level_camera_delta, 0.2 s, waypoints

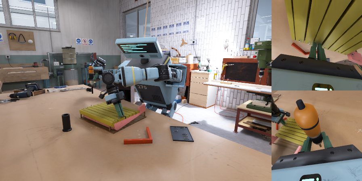R -335 167 1157, -17 56 -81, -98 0 21, 35. L -83 315 809, 33 91 -24, 56 2 83, 6. Base. Camera 1153, 0 22 98, 100 0 0

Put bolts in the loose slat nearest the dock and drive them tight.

R500499500500500500465 L501500500500500500494
